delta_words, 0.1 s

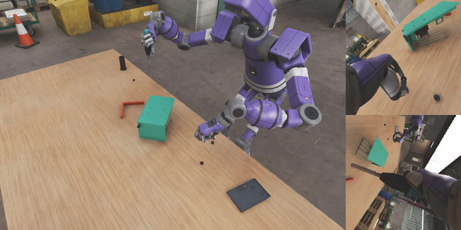R -179 490 1137, -79 34 -51, 55 0 -84, 0, tips 65 96 78, 21 36 85, 5 31 77, -12 23 56. L 145 766 716, -2 100 0, 99 2 11, 4, tips 18 -33 106, 18 -59 108, 6 -45 63, -10 -43 56. Base. Camera 845, 0 65 76, 100 0 0

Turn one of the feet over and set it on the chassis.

R right 1 up 1 tipaway 0t499499502i500500491m500501492r500505494 L left 35 up 16 away 16 tipaway 0 close 4t500494497i501507497m500500500r500500500 B500500500
